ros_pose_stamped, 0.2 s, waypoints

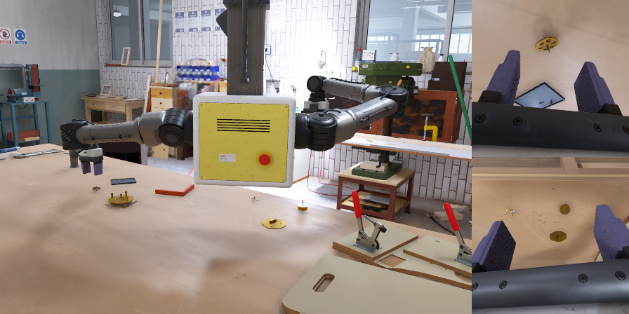R 468 -261 308, -8 3 -100, -34 -94 0, 93. L 403 695 91, -2 -4 -100, 43 90 -5, 64. Base. Camera -1278 -87 557, 97 9 -22, 9 -100 1
right_pose: {position: {x: 0.4681, y: -0.2608, z: 0.3077}, orientation: {x: -0.984, y: 0.175, z: 0.041, w: 0.007}}
right_gripper: {position: 0.0928}
left_pose: {position: {x: 0.4033, y: 0.6949, z: 0.0905}, orientation: {x: -0.219, y: -0.975, z: 0.023, w: 0.005}}
left_gripper: {position: 0.0642}
base: {forward: 0.0000, left: 0.0000, turn_left: 0.000}

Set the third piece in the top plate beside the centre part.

right_pose: {position: {x: 0.4681, y: -0.2609, z: 0.3078}, orientation: {x: -0.984, y: 0.175, z: 0.041, w: 0.007}}
left_pose: {position: {x: 0.4006, y: 0.6953, z: 0.0852}, orientation: {x: -0.145, y: -0.988, z: 0.046, w: 0.014}}
base: {forward: 0.0002, left: -0.0002, turn_left: 0.000}
